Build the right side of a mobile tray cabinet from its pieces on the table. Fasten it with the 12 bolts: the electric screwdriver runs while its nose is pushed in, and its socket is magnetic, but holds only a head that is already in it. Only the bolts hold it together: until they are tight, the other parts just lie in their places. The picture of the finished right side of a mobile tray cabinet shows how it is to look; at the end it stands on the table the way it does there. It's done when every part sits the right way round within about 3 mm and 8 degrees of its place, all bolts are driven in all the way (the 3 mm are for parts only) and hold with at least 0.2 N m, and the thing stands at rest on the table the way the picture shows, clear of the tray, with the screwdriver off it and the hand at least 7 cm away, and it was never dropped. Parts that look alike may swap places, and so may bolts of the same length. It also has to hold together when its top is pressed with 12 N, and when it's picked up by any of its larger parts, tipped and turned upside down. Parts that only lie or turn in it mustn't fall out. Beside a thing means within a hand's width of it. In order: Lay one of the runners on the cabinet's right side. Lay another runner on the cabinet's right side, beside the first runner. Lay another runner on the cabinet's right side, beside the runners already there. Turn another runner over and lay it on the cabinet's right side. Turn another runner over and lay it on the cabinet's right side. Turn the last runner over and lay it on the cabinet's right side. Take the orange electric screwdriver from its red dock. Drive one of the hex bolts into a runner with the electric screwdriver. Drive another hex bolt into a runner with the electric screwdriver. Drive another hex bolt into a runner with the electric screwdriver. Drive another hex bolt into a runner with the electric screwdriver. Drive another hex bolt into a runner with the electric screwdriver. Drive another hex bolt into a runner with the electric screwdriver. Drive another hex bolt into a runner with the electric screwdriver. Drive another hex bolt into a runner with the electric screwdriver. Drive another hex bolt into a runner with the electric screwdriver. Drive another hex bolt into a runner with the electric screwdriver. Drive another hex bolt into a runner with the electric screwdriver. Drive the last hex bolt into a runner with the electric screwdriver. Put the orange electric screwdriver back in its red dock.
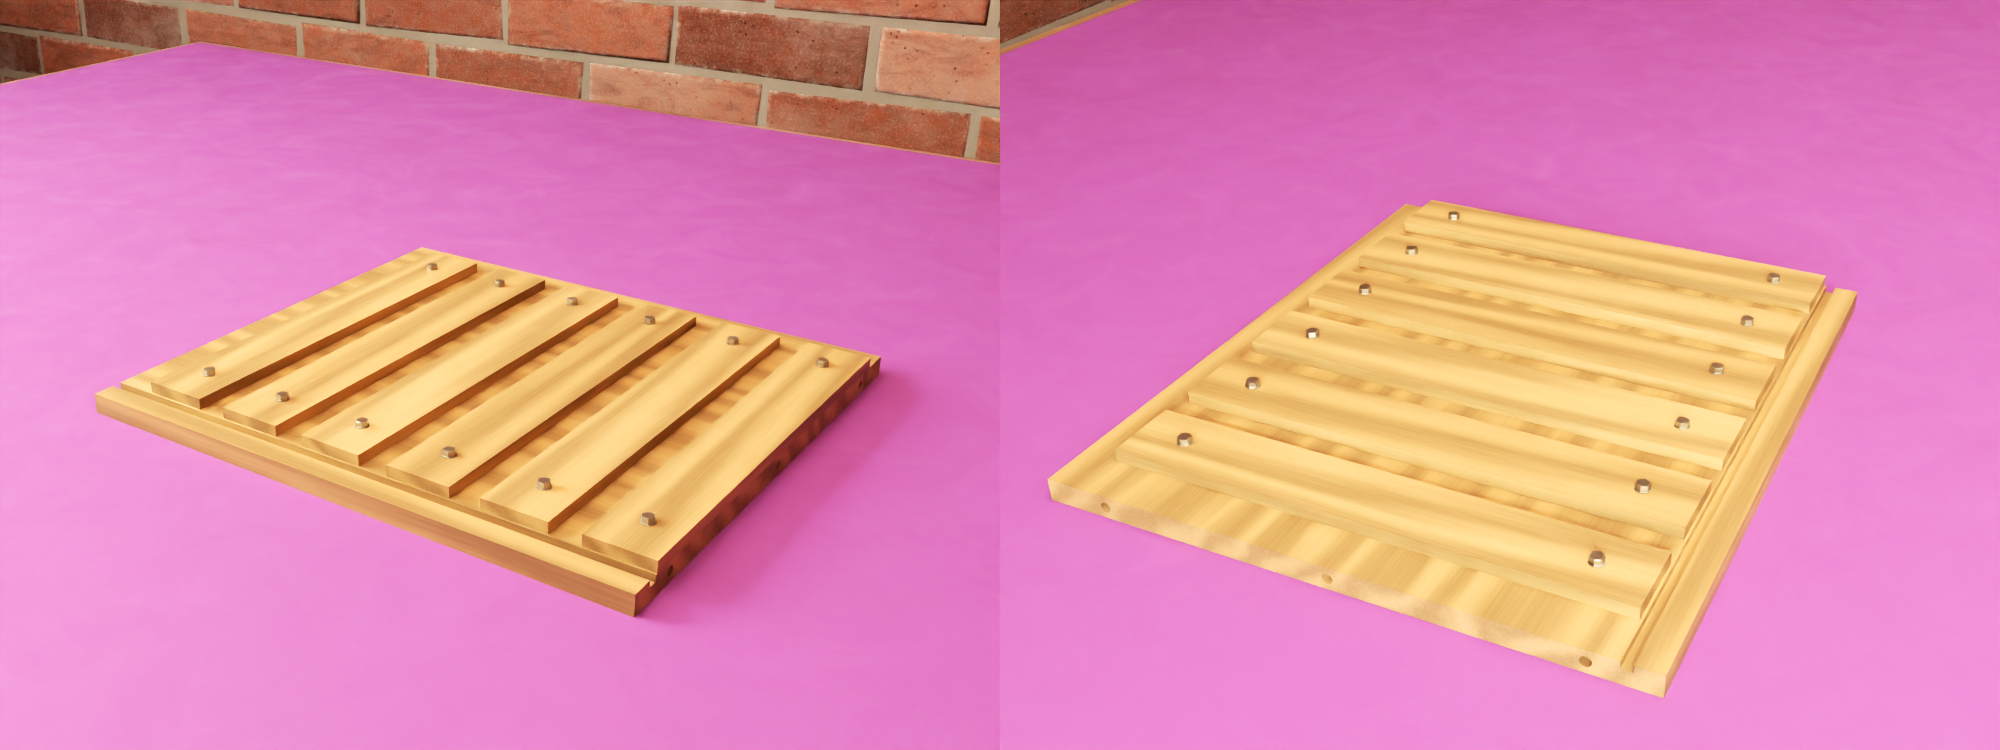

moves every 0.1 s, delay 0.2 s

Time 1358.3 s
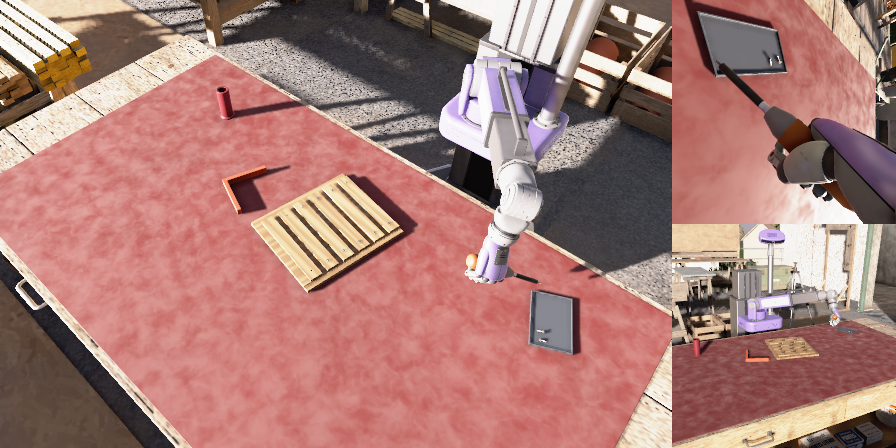C552 R576756418459584536510544411000t536565602i519531574m505529574r492526568l480527568e597706447

R446491516495490502500m501500498
R447491518495490502500
R447491518494490503500
R447491517494490504500
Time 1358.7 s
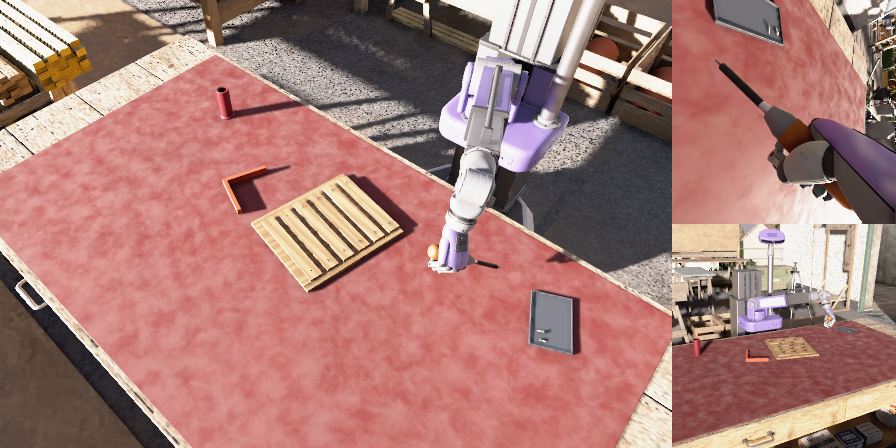C552 R554754423453585526523539411000t536565602i519531574m506529574r492526568l480527568e578705456

R447490519494491505500
R448488520495491506500
R448487520495492506500i501500492
R449487521494492507500
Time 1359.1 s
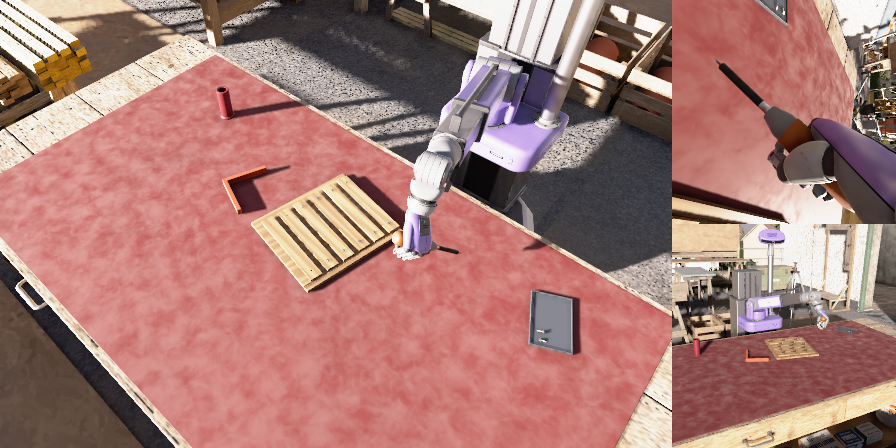C552 R533751429446583513532534412000t536565602i519531574m506529574r492526568l480527568e561704466

R449488524494492508500
R450487525495493509500
R451486525495494509500m499501498
R452485526495494510500l503501485
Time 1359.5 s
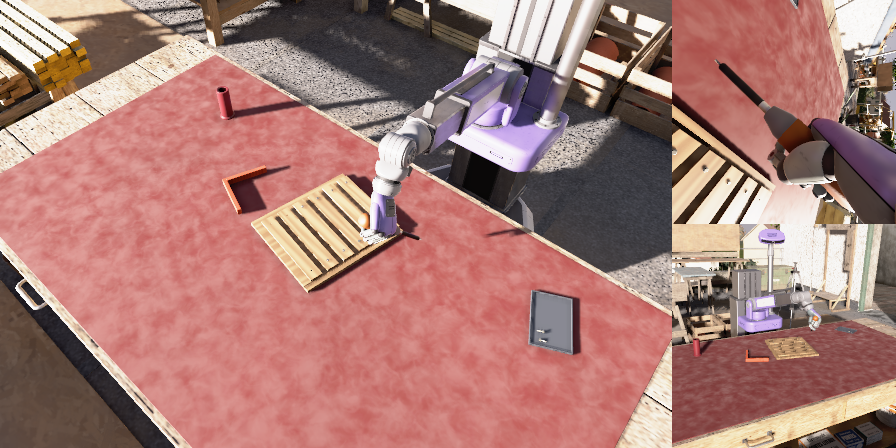C552 R510746438436577499539532414000t536565602i519532573m506529574r492526568l480527568e542703480

R454485527495494511500
R456485528496495511500m500500498
R456484528496496512500
R454485530497496513500
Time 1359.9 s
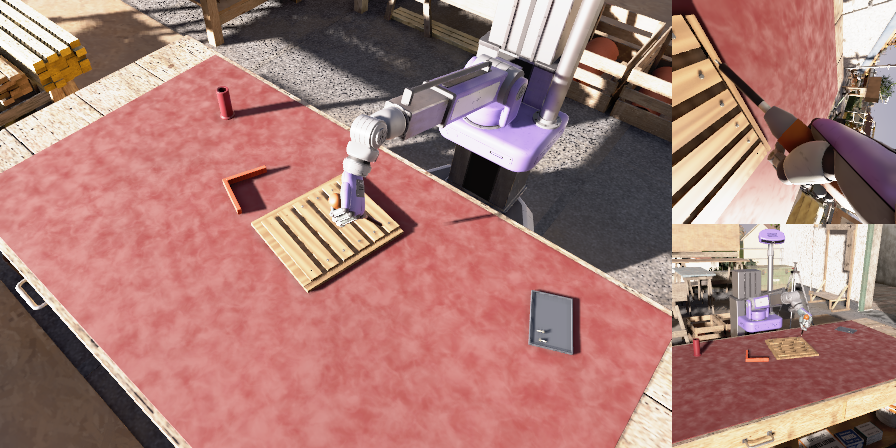C552 R493741446427568490542532415000t536565602i519532573m505529574r492526568l480528568e533702489

R453487530497497514500
R453490530498498514500l502500485
R454492529498499515500m501499498
R459496527499499514500
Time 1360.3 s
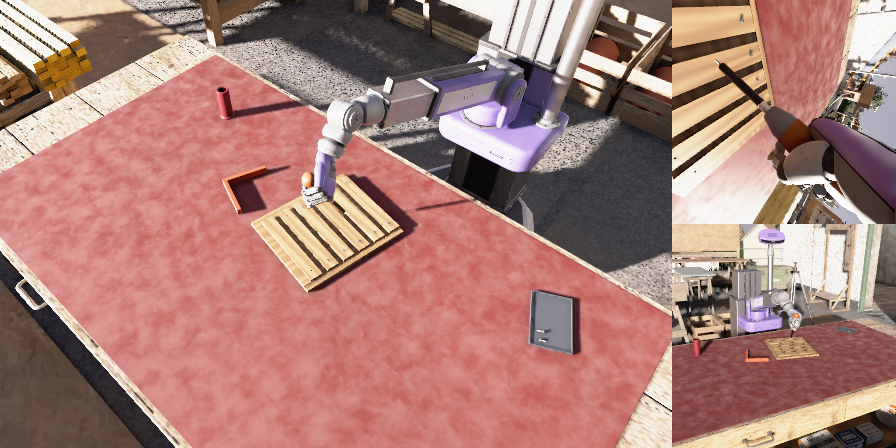C552 R474735456417553483540535415000t536565602i519532573m505529574r492526568l480528568e522702501

R466501524499500512500i501499492
R478504517500500508500
R487505510500500505500
R495503505
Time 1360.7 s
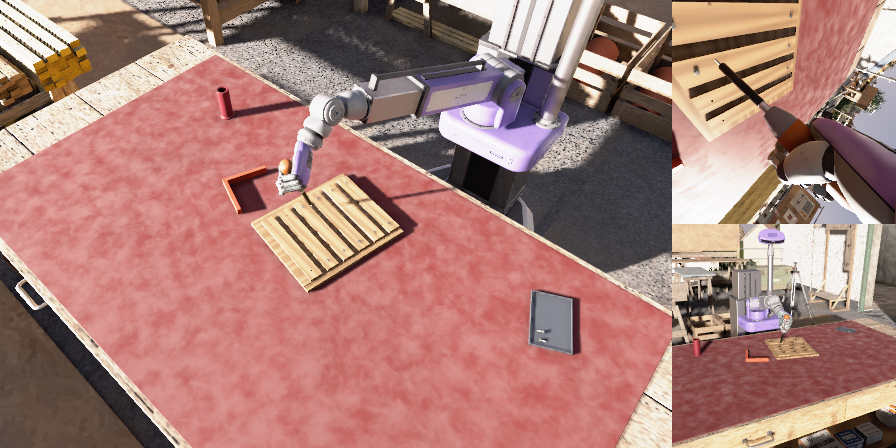C552 R458734466409537481535540415000t536565602i519531573m506529574r492526568l480527568e513706511

Rm500500498
hold
hold
Rm499500498
hold
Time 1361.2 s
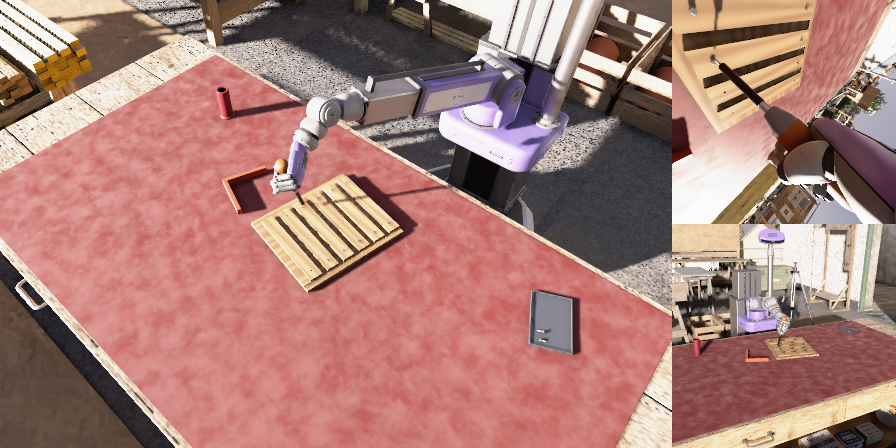C552 R455736468408534481533541415000t536565602i519531573m506529574r492526568l480527568e511709513

hold
hold
Rt497503499
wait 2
Rm501500499
Rl503501485
hold
Rt498503498
hold
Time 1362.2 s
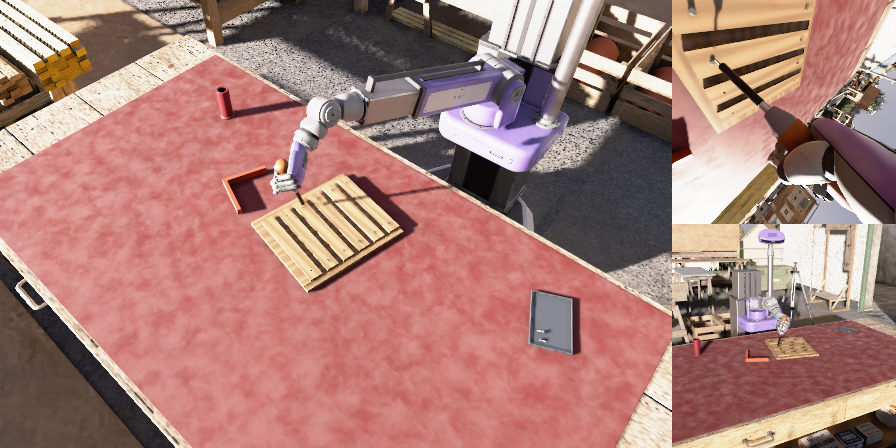C552 R455736468408534481533541415000t536565602i519531573m506529574r492526568l480528568e511709513

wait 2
R499499499m500499498l502500485
R496499498
R492498495
R487498493501500500500
R483499491
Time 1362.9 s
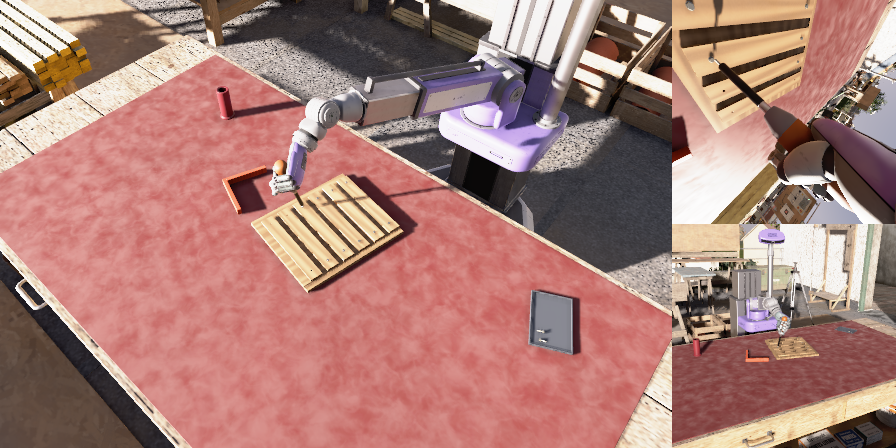C552 R454736467408534481533541415000t536565602i519531573m506528574r492526568l480527568e510709512

R481499491t499503498
R485499493
R490498495m499500498
R494498496
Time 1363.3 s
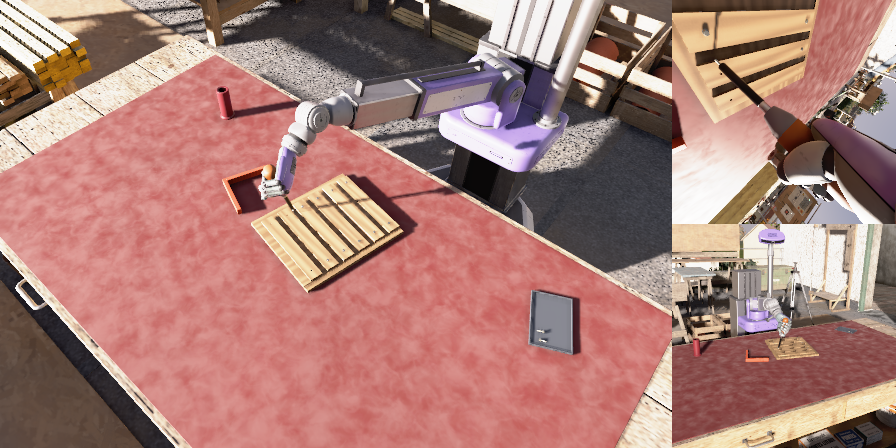C552 R447736463408534481533542416000t536565601i519531573m506528574r492526568l480527568e503709508

R496499497i501499493
R498500498
R499500499
R500500499
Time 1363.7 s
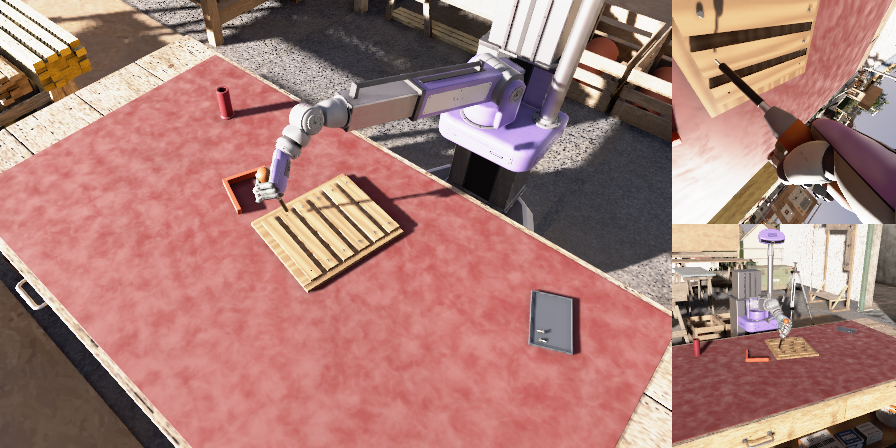C552 R445736461408534481533542416000t536565601i519531574m505529574r492526568l480527568e501709506

R500500499m501500498
R500500500t498503499
hold
hold
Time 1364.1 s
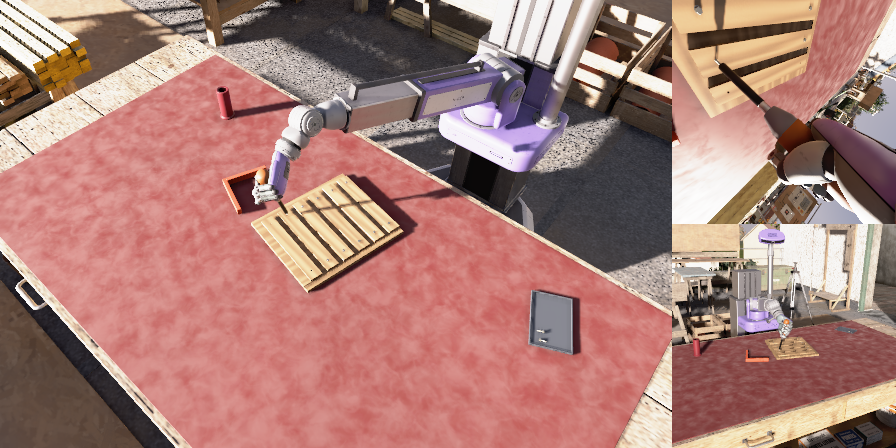C552 R444737461408534481533542416000t536565602i519531574m506529574r492526568l480527568e501710505

Rr500503486
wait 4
Rl503501485
hold
Rm500501498
hold
Rr499502486
R501498500
R500498499l502500485
Rm500500498
R500499500
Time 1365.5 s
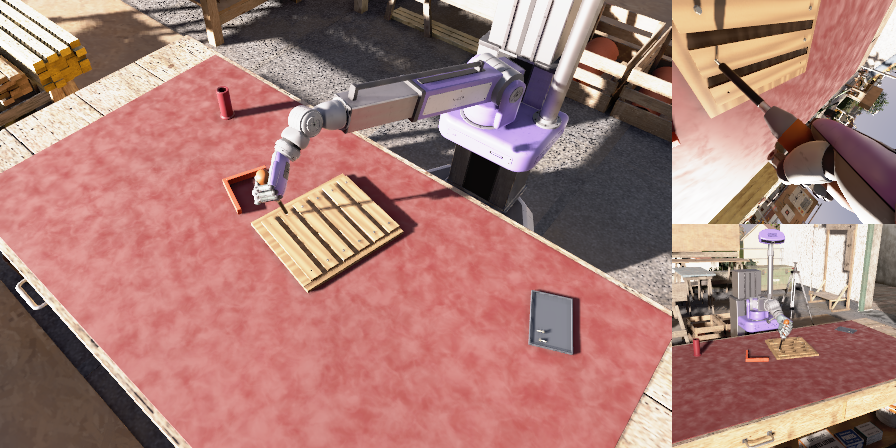C552 R444737460408534481533542416000t536565602i519531574m506529574r491526568l480528568e500710505

R500499500
R501498501499500500500m500499498
R503495504496500502500i501500492
R506493509492500505500r500502485
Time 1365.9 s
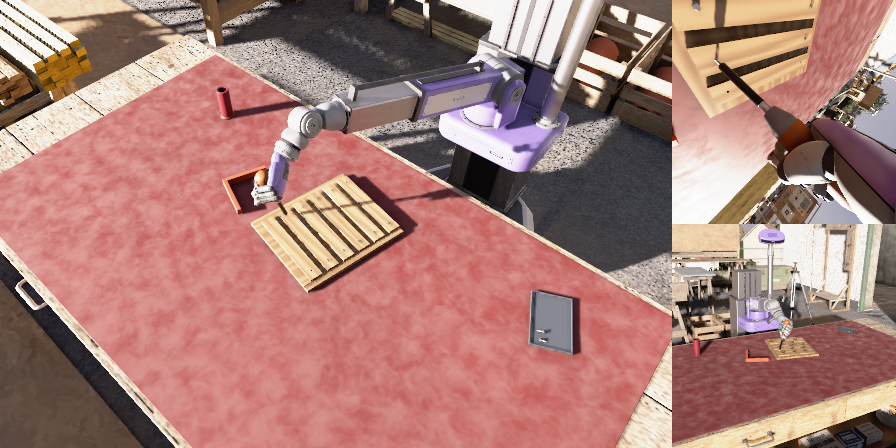C552 R444737460408534481533542415000t536565602i519531574m506529574r491526568l480527568e500710505

R510492514489500507500
R512492517488500508500t498504498
R513493519487500509500
R511495517488501508500m499500498
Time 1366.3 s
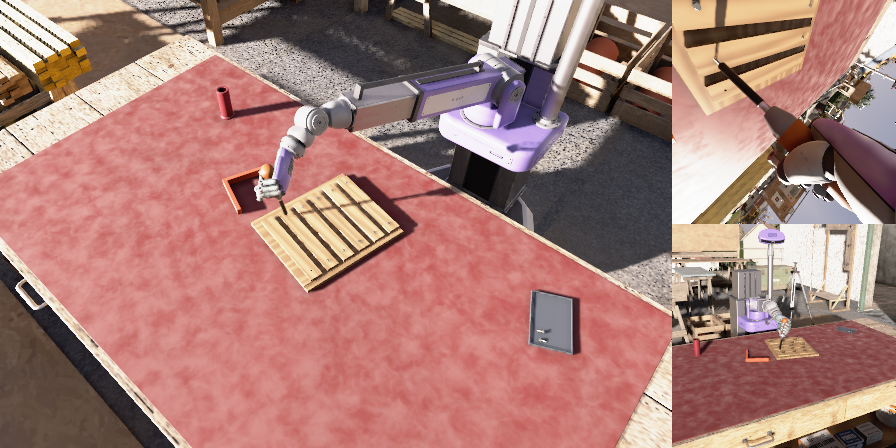C552 R447735464406524477530534411000t536565602i519532573m506529574r492526568l480527568e506714512

R509498513491501506500
R505499508495500503500
R503501505
Rm500500498
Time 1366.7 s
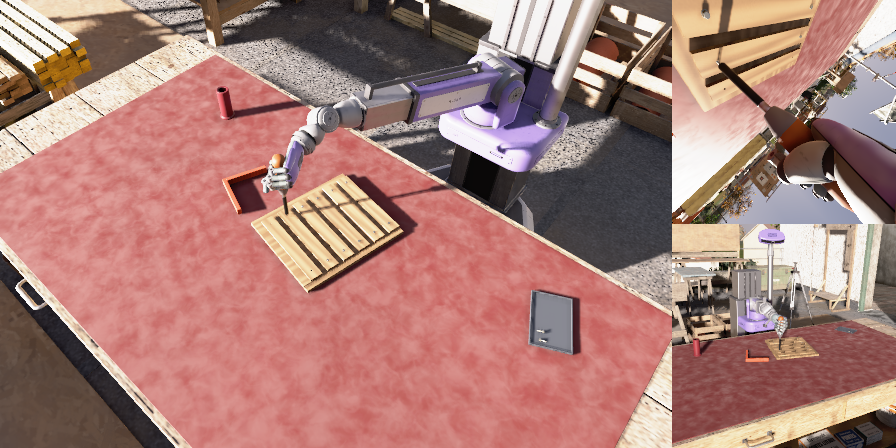C552 R450733469404513476527525407000t536565602i519532573m505529574r492526568l480527568e511719519

R502501501i501499492
R502501500m501500498
R502500499
R501499500
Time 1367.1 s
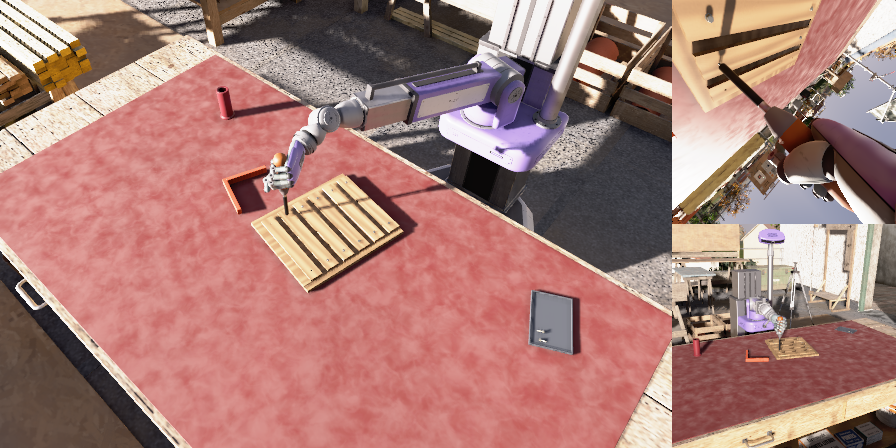C552 R451734470404512475527524407000t536565602i519532574m505529574r492526568l480527568e512721520

R499499502
R498499503
R498499503
R500499502r500502486
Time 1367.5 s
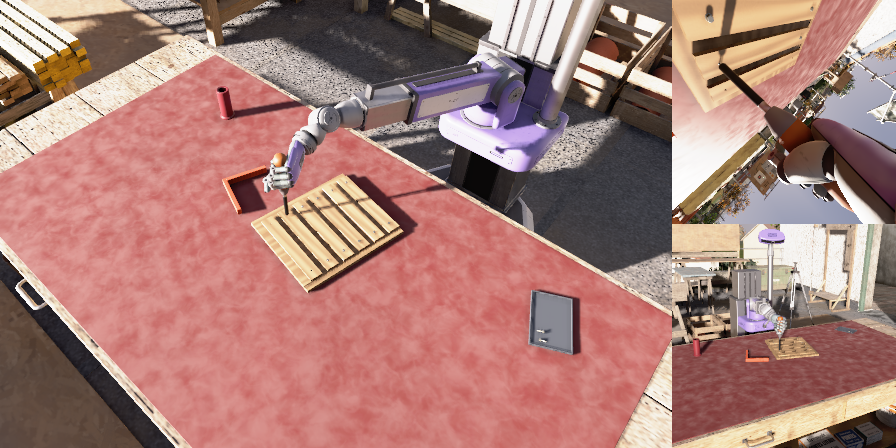C552 R450734470404512475527524407000t536565602i519531574m506529574r492526568l480527568e512721520

R503499501
R504499500
Rl503501485
R501499500t497503498
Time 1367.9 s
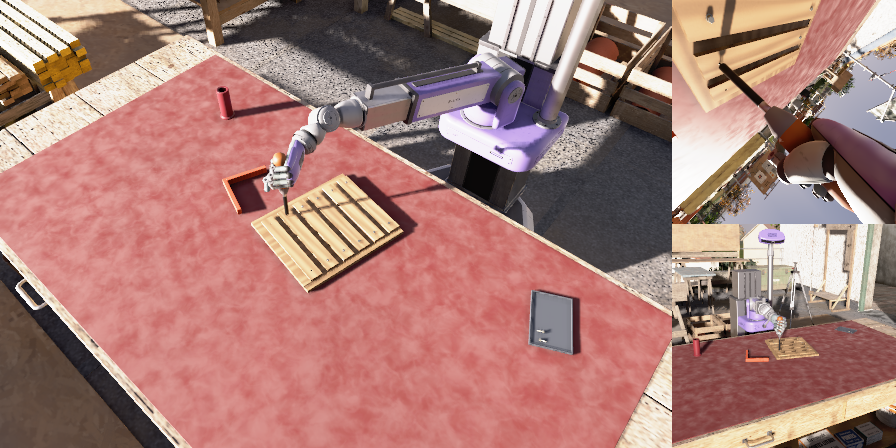C552 R451734470404512475527524407000t536565602i519531574m506529574r492526568l480527568e512721520

R500499499
R499499499
R499499499
R499498501
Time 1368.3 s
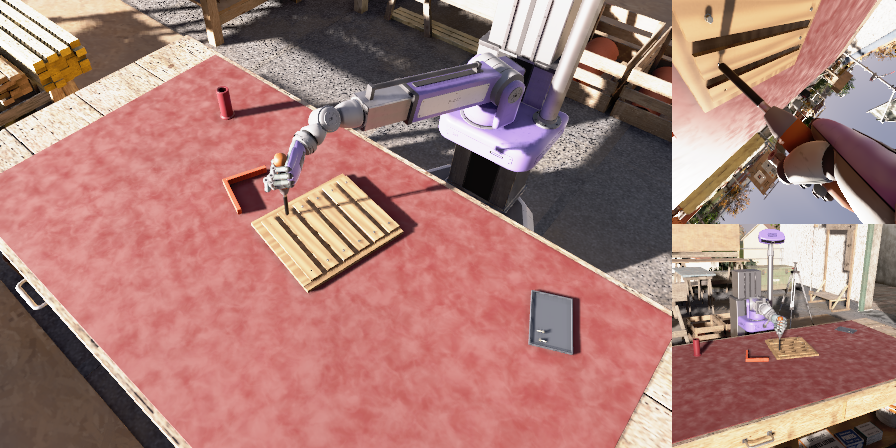C552 R451734469404512475527525407000t536565601i519531574m506529574r492526568l480528568e512721520

R500499502
R501499502l502500485
hold
Ri500499492
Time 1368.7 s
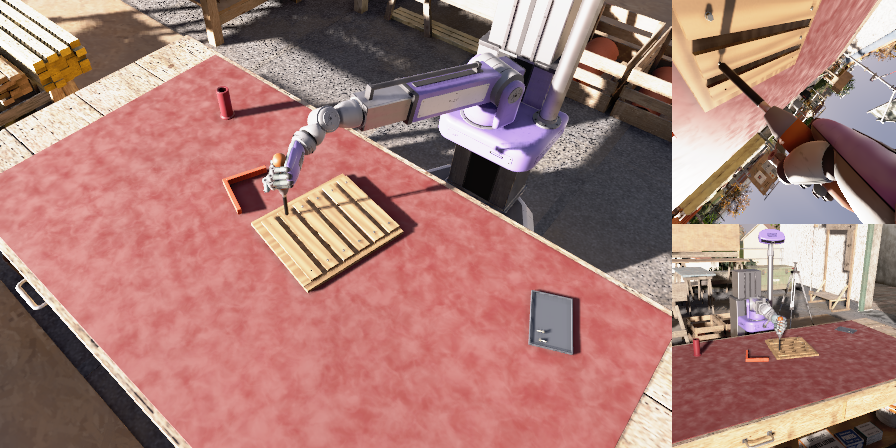C552 R450734469404512475527525407000t536565601i519531573m506529574r492526568l480528568e512720520

hold
Rt498503499
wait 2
Rt499503498i501499492
hold
R501500501
R500501501
R500502501
R500503501
R500502501
R499502500
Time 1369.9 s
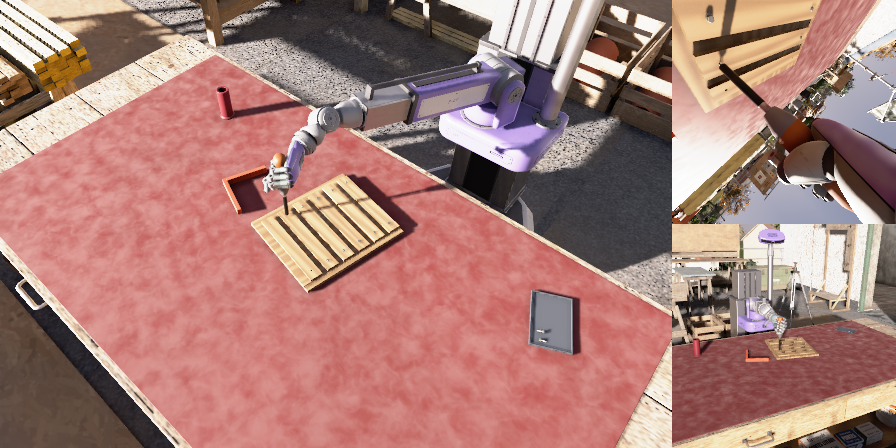C552 R450734470404512475527524407000t536565602i519531573m506529574r492526568l480527568e512721520

Ri501499492
hold
Rm499499499
Rl503501485
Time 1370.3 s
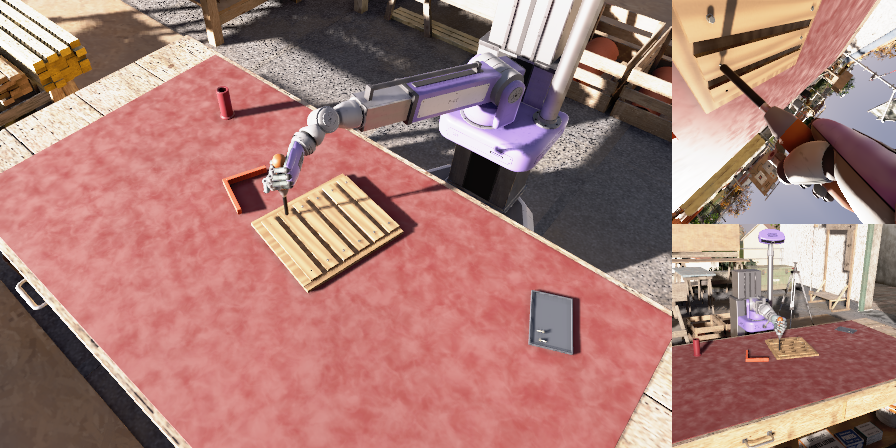C552 R450734470404513475527524407000t536565602i519531573m506529574r492526568l480527568e511721520

hold
R500502501m500500498r501501486
hold
Ri502499493
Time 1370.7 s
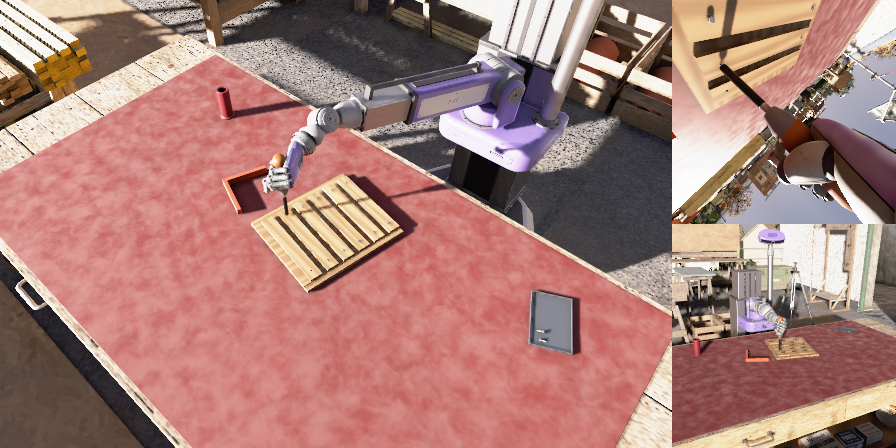C552 R450735470404513475527524407000t536565602i519531573m505528574r492526568l480527568e511721520

Rm501500498
R501501500500500501500t498502499
hold
Rr500502486
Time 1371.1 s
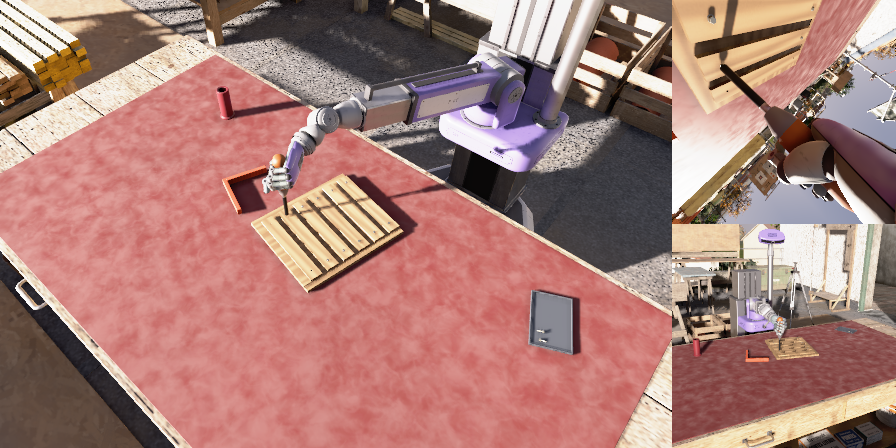C552 R450735470404513475527524407000t536565601i519531574m505529574r492526568l480528568e511721520

Rl502500485
Ri501500492
R500500501
hold
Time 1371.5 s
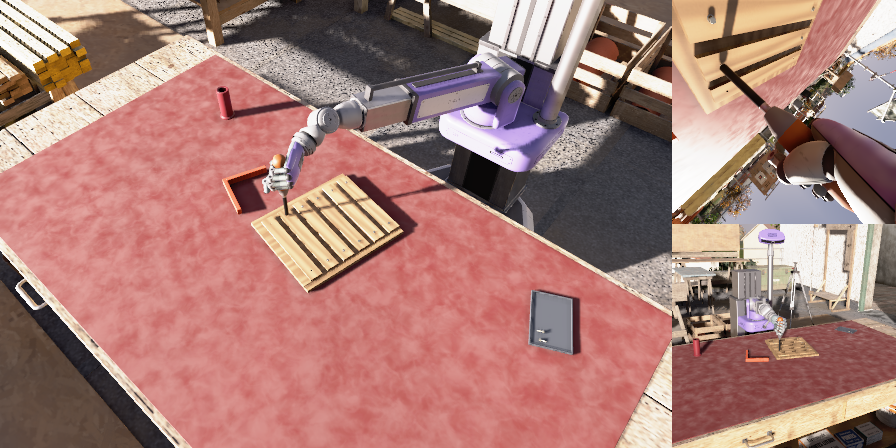C552 R450735470404513475527524407000t536565602i519531574m506529574r492526568l480527568e511721520

Rt498503499
R500501500
R500502500i500500492
Rt498503498
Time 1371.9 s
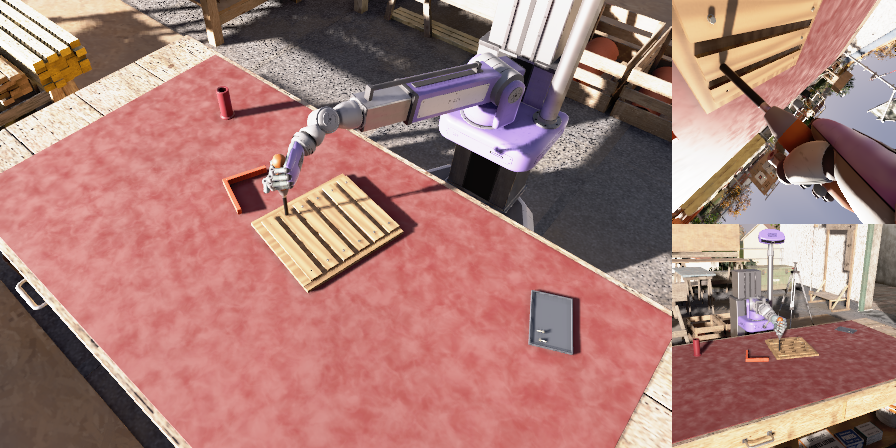C552 R450735470404513475527524407000t536565602i519531574m506529574r492526568l480527568e511721520

Rr499502486
R501501501l503501485
hold
hold
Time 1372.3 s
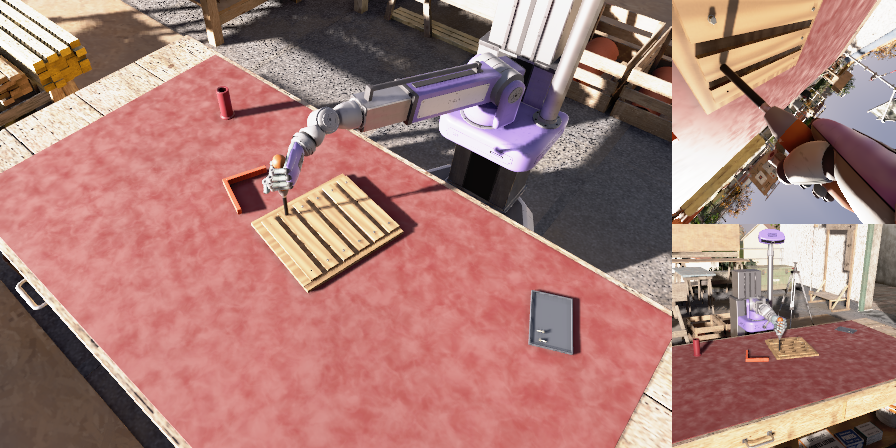C552 R450735470404513475527524407000t536565602i519532573m506529574r491526568l480527568e511721520

R500502500
Rr500502486
Rm500501498
Ri501499492
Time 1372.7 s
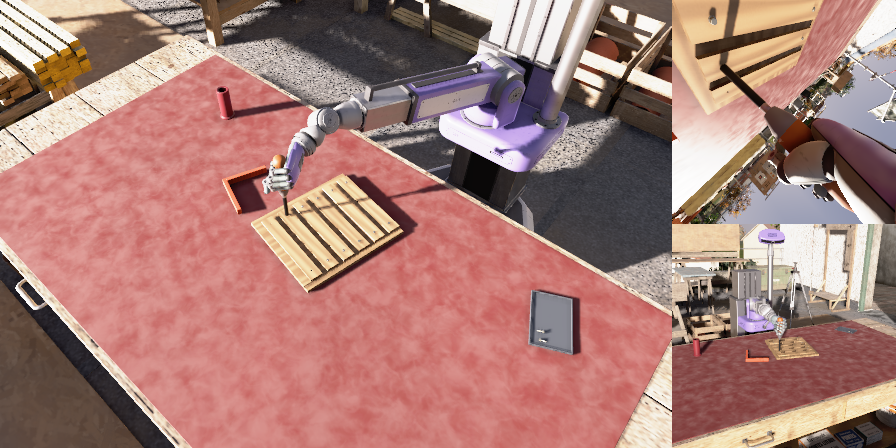C552 R450735470404513475527524407000t536565601i519532573m506529574r491526568l480527568e511722520

hold
Rt498503499
hold
Rm500500498l502500485
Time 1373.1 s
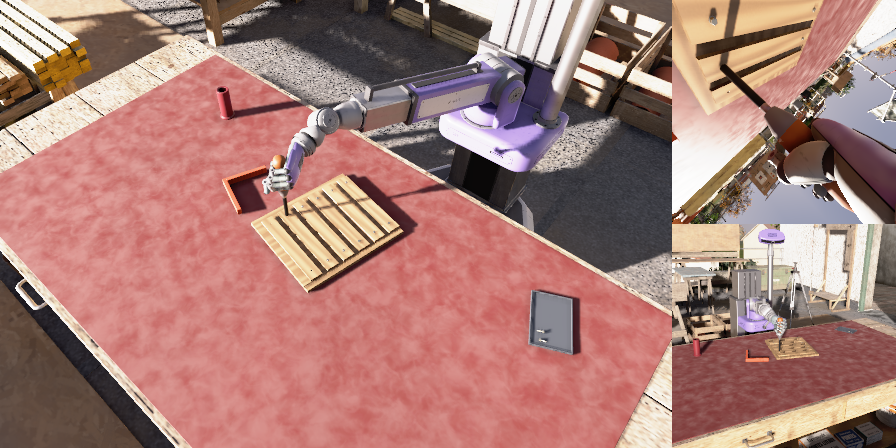C552 R450735470404513475527524407000t536565602i519531573m506529574r491526568l480527568e511722520

R500501501r501502486
R500502501
Ri502499493
Rm500499498
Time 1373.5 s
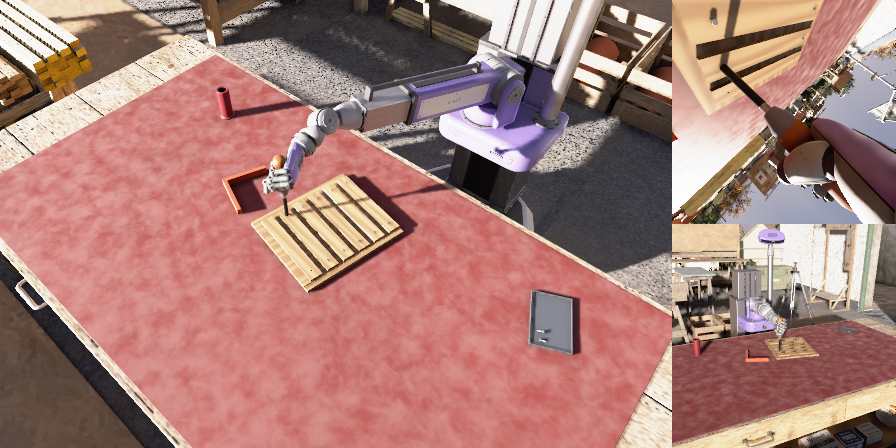C552 R450736470404513475527524407000t536565602i519531573m506529574r492526568l480527568e511722520

Rt498504498r500502486
hold
Rl503501485
hold
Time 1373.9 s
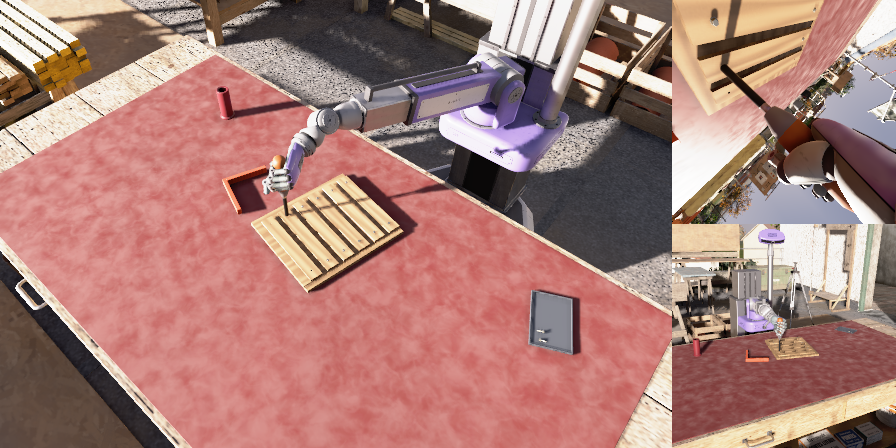C552 R450736470404513475527524407000t536565602i519531574m505529574r492526568l480527568e511722520

hold
Ri501500492
hold
hold
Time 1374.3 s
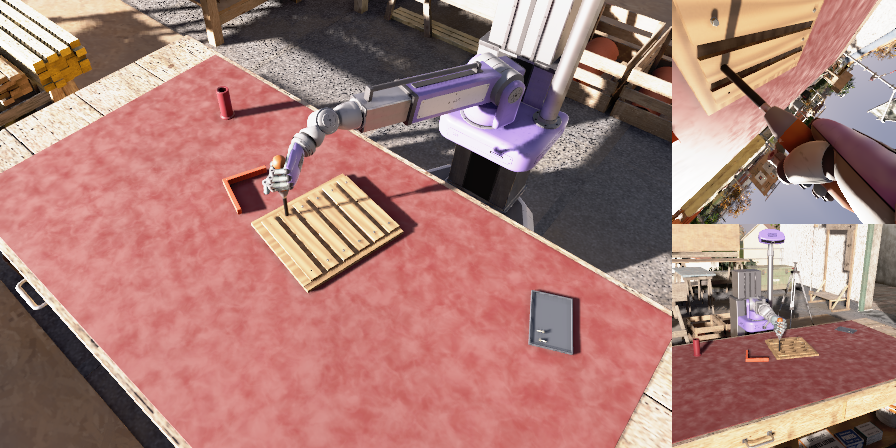C552 R450736470404513475527524407000t536565602i519532574m505529574r492526568l480527568e511722520

Rm500500498
hold
hold
hold
Ri500499492
hold
hold
Rl502500485
hold
hold
Ri501499492r499502486
hold
hold
Rr500502486
hold
hold
Rl503501485
hold
hold
hold
hold
Ri502499492
Rr501502486
Rt499503497
hold
hold
Ri501499492
hold
Rt498502499r500502486
hold
Rt498502500i500499492
Rm501501497
hold
hold
Rl502500485
Rm500500498
Rr499502486
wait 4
Rm500499498l503501485
Rt498503499r500502485
R500500500
R499499499501500499500i501500492
R495499496503500496500t498504498
R489503492507500491500
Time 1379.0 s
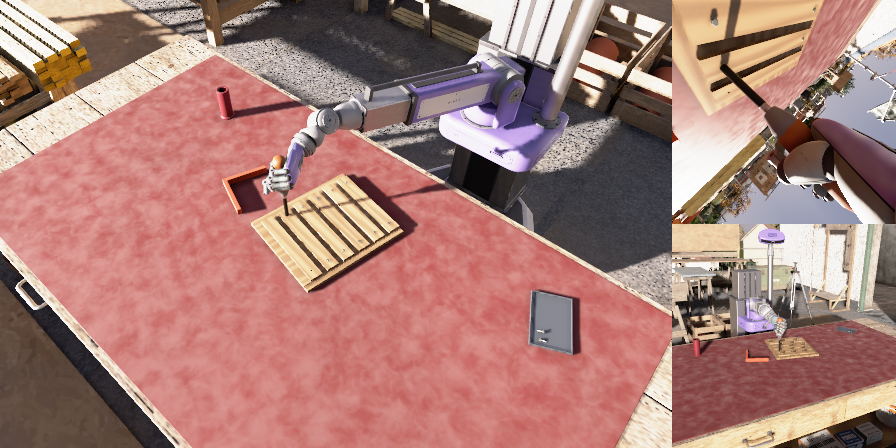C552 R450736470404513475527524407000t536565602i519531574m506529574r491526568l480527568e511722520

R484507488509500487500m499500497r501502486
R482509487510500485500
R483510488511500485500
R485511490511500485500m500500498
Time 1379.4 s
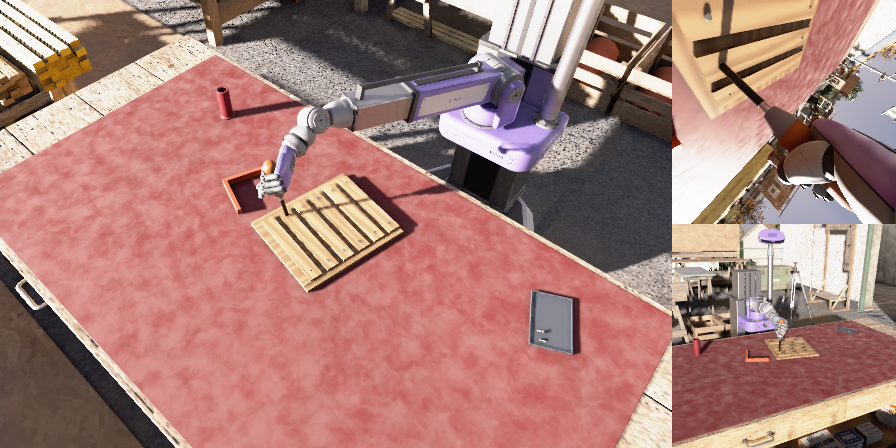C552 R445738466407528477531529410000t536565602i519532573m505529574r492526568l480527568e505717515

R487510492509500486500
R490506494507500489500
R494501496505500492500r500502485
R497494498503500495500i501499492m501500498
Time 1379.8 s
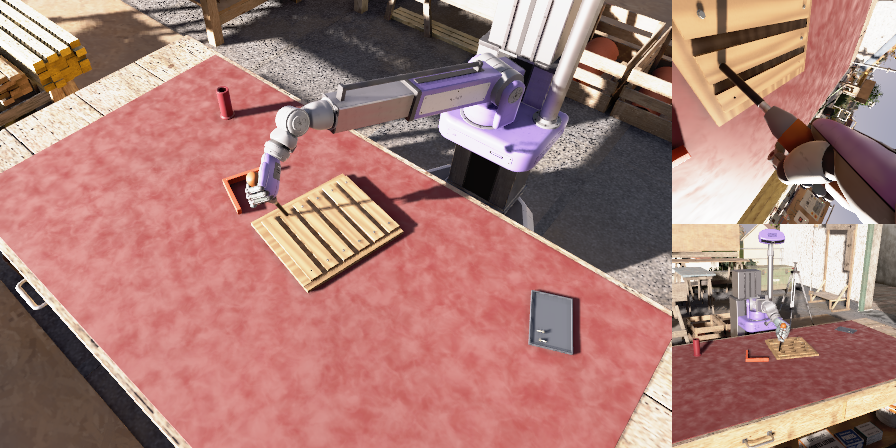C552 R440743462414548482537535414000t536565602i519532574m505529574r492526568l480527568e493711507

R499491498502500497500
R504489496l502500485
R512490492501499499500r499502485
R525490486501498499500
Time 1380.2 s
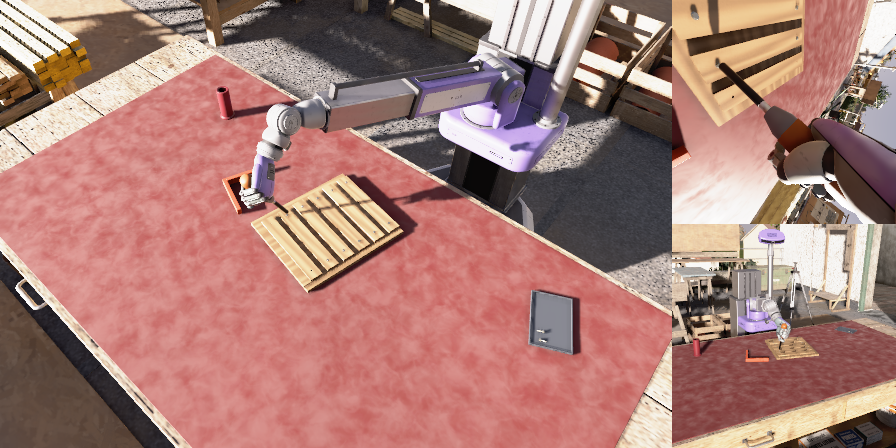C552 R439742461417554485539537416000t536565602i519532574m506529574r492526568l480527568e489707503

R536492480501497499500
R544493476501497500500
R548494474501496500500
R550494474501496499500
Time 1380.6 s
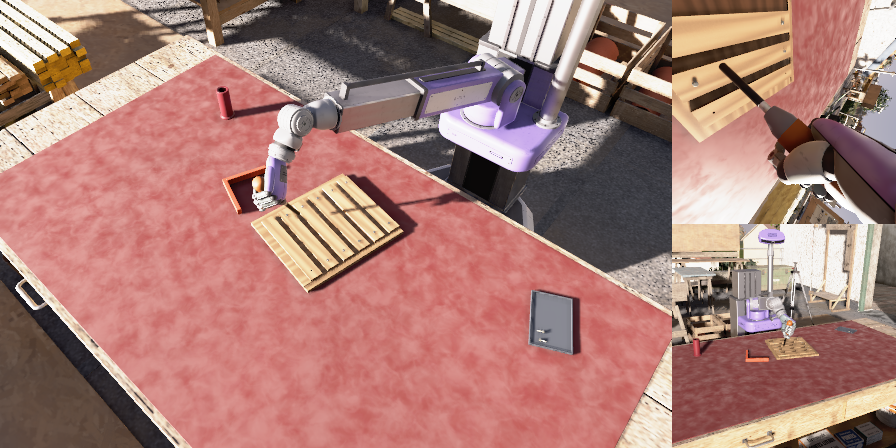C552 R449739455418554483542538417000t536565602i519532574m506529574r491526568l480527568e495705499

R549494474501496499500
R549496473500496500500m499500498
R549497472500496500500l503501485
R549498473501495500500
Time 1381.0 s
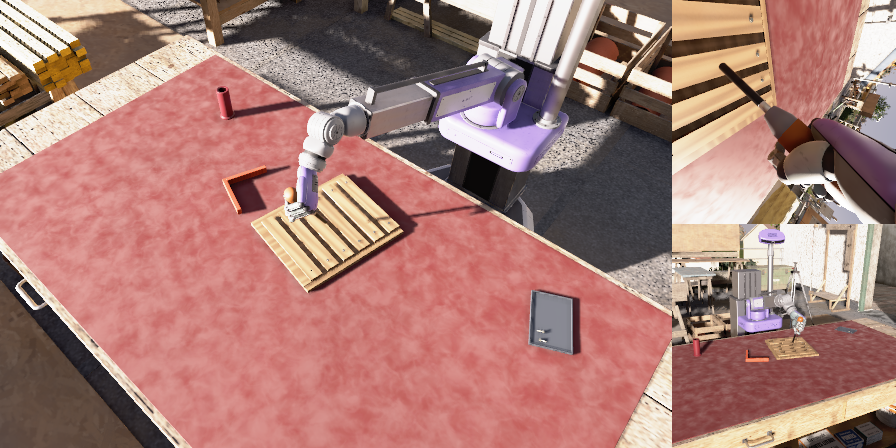C552 R468738444418554480545539420000t536565602i519532574m506529574r491526568l480527568e511703492

R550497474501495499500
R551497476500496499500r500502485
R552497476500496500500
R550497474500496500500m501499498
